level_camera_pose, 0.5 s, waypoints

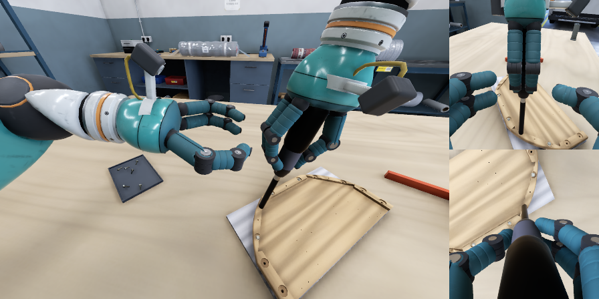R 100 151 183, -19 98 -4, -98 -19 -5, 19, tips 0 -17 144, 12 19 146, -12 17 146. L 24 106 179, 98 18 6, 6 0 -100, 54, tips 0 37 135, 12 -35 137, -12 -35 137. Base. Head 12 36. Camera 298, 0 59 81, 100 0 0
R525538296481598496402481495019t500500500i500500500m500500500 L506526295598518506506500400054t500500500i500500500m500500500 B500500500 E500500

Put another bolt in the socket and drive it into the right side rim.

R531539296462592495408461495004t500528485i500473488m500478491 L504526295598521506506500400062t500503503i500495504m500495504
